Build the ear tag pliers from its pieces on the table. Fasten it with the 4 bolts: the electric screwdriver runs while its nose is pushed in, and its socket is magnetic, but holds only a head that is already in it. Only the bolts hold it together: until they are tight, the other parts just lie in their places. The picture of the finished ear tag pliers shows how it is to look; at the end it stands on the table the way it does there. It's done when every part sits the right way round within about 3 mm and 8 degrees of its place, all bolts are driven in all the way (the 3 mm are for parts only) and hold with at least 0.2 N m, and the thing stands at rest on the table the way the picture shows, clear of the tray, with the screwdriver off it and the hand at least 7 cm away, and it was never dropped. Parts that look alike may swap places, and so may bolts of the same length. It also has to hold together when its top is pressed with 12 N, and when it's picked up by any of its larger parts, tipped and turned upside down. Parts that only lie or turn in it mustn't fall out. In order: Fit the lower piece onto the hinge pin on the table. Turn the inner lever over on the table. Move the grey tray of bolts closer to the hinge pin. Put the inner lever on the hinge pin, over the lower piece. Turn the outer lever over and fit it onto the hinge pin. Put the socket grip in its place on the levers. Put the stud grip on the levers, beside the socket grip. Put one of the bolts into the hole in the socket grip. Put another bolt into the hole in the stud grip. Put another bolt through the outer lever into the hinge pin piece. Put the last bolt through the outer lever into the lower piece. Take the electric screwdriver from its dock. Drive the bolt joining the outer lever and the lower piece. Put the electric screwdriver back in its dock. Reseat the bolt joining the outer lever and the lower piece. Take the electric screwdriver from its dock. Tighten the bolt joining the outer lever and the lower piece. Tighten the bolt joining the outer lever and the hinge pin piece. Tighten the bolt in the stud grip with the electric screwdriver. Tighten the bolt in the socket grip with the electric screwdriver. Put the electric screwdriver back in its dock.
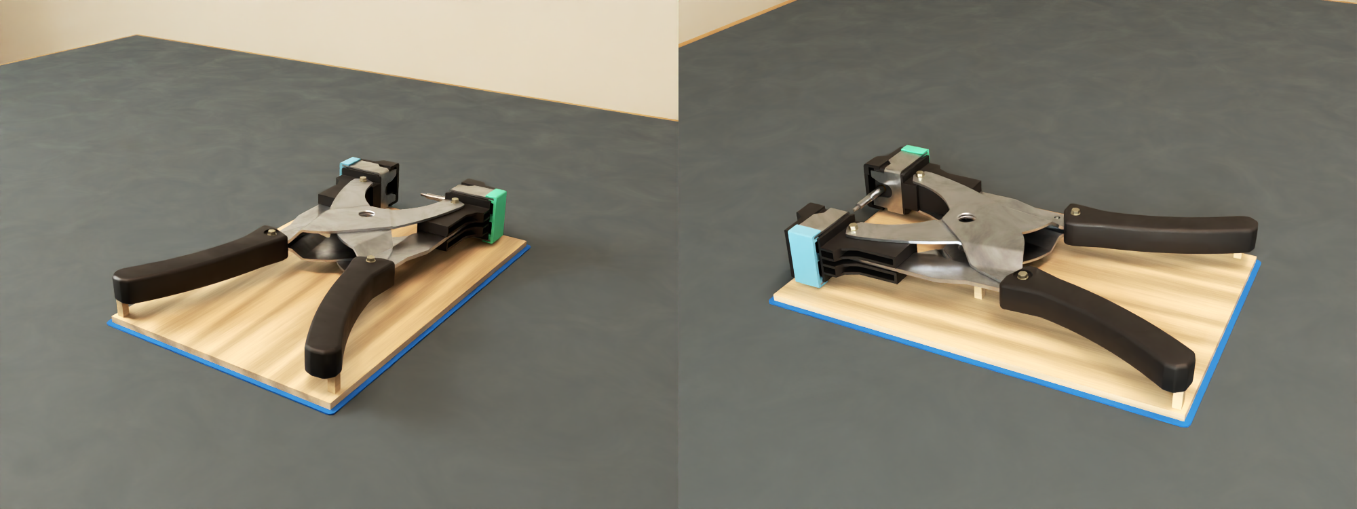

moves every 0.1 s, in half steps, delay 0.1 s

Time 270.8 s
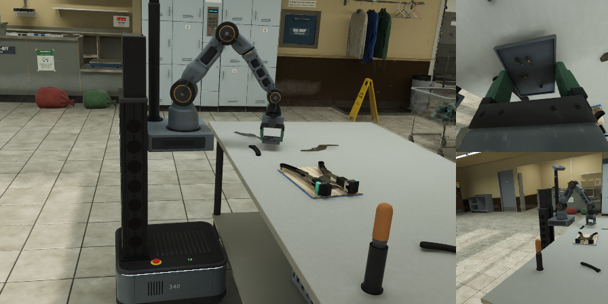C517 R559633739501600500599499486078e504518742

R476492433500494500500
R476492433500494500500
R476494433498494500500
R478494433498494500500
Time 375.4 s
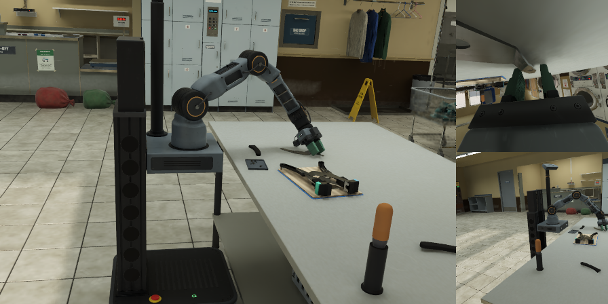C517 R609637714546571447576499566030e532544710

R500476500505500503500
R498472502512500510500
R496474503523500521500
R495480505532500528500
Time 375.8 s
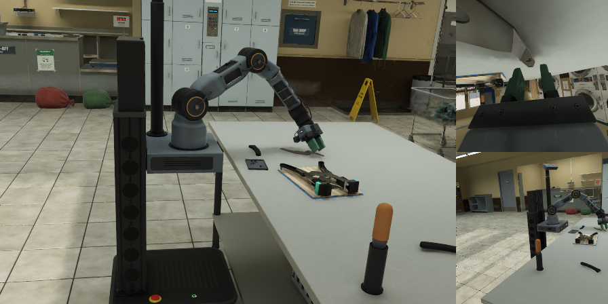C517 R609634714545573449575499566030e530541708

R495488507541500534500
R493494509547500542500
R494496511551500543500
R494498511553500543500
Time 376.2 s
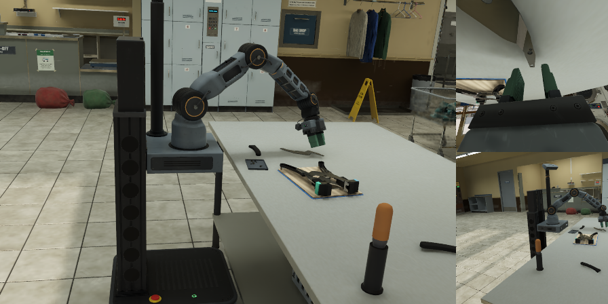C517 R607630715523593472576500565034e531537701

R494494511553500545500
R494492511553498545500
R494496511546498540500
R493502507539500533500
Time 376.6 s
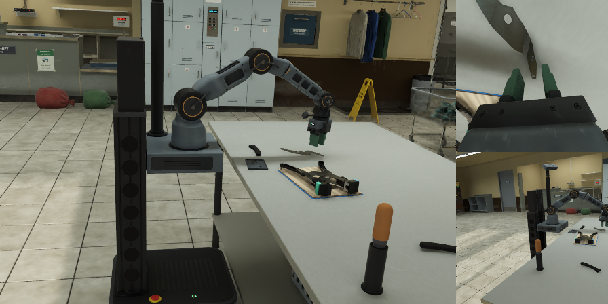C517 R606629717496600504576500566034e536542693

R493506505528500524500
R496510503519500517500
R498508502509500509500
hold
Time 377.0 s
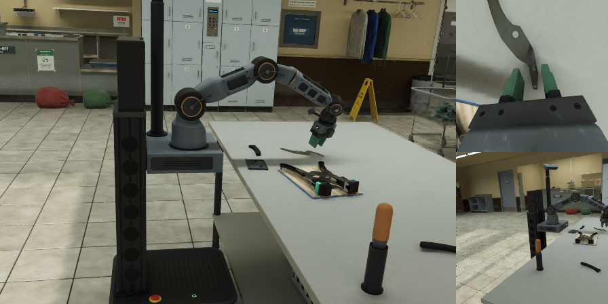C517 R605630718475592529575500566034e542549689

hold
hold
hold
hold
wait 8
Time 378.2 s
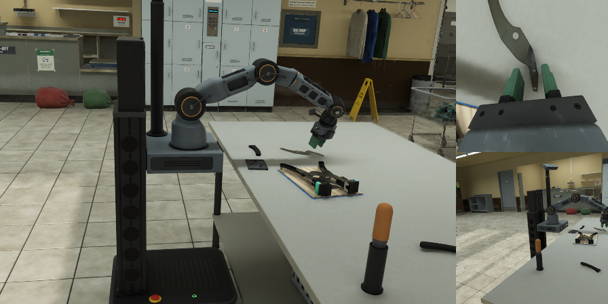C517 R605630718473592530575500566034e542550689

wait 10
R500506500
R500516500
R500524500
R500528502500498500500
R500526502
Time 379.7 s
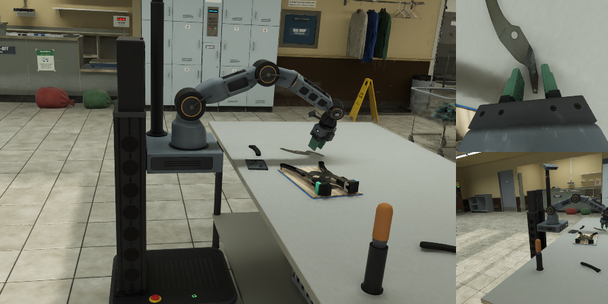C517 R605633718473592530575500566034e543552689

R500522500
R500514500
R500508500
R500504500
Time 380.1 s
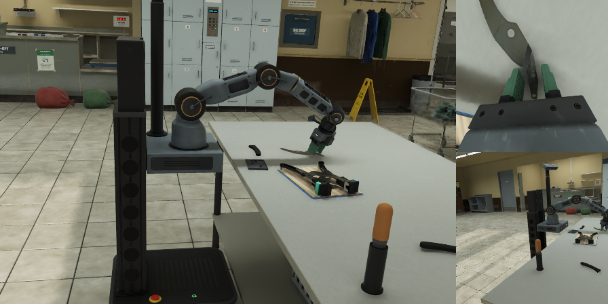C517 R605638719473592530575500567034e544554690

hold
R500500498500500502493
R500500500
R500500500500500500500
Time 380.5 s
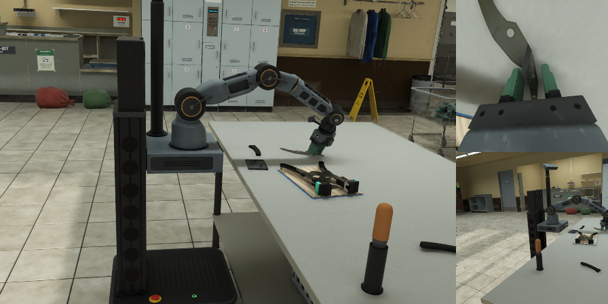C517 R605638719473592530575500567034e544555690

R500500500500500498504
R500498500500500500493
hold
hold
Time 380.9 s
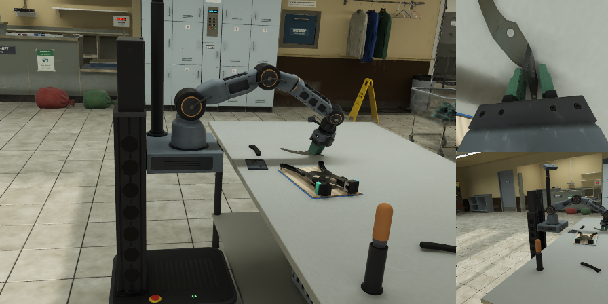C517 R605638719473591530575500567028e544555690

R500500500500500500504
hold
R500500500500500500493
R500500500500500500493
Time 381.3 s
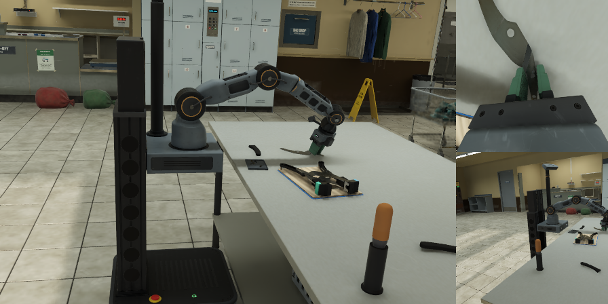C517 R605638719472591530575501567022e544555690

hold
hold
hold
R500500500500500500493
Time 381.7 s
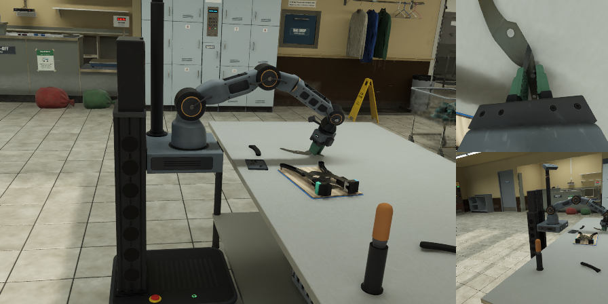C517 R605638719472591530575501567017e544555690

hold
hold
R500500500500500500504
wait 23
R500492498498500498500
R500482498495502497500
R499464496487504494500
R499448492476506489500
R498434484461508484500
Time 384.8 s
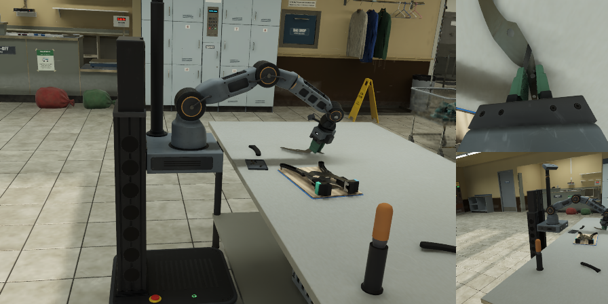C517 R605635718475593526576501565017e542551690

R497426478450510479500
R500426476444512476500
R500430476442512474500
R500436474440514475500
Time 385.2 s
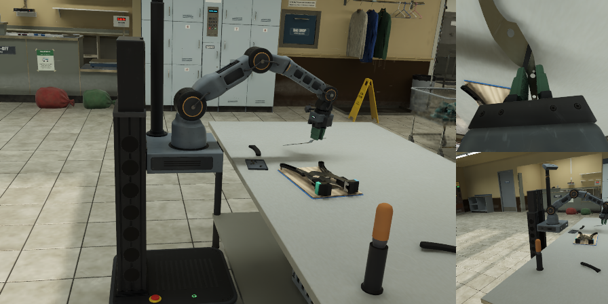C517 R605620714491600496581510558017e534538694

R498442474440514475500
R498448476440514475500
R496452476439514473500
R496460476437514473500
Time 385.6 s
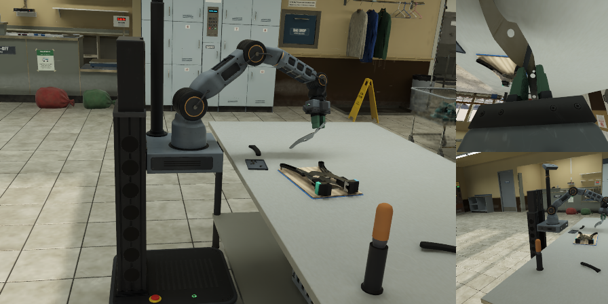C517 R605608709507589456588515544017e528533700

R496468476438514475500
R496478476440514475500
R495486479439512473500
R493498481440512475500
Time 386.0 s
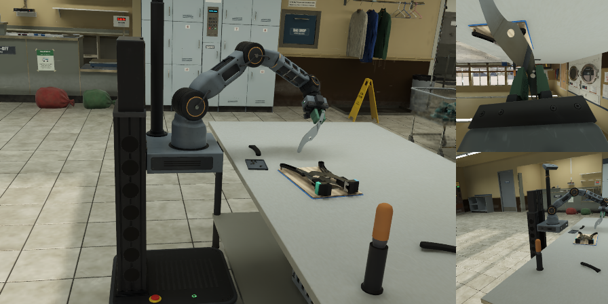C517 R604601704516560422595512529017e528537706

R493510483442514474500
R494520485450512477500
R495526491459508482500
R496528501472506490500
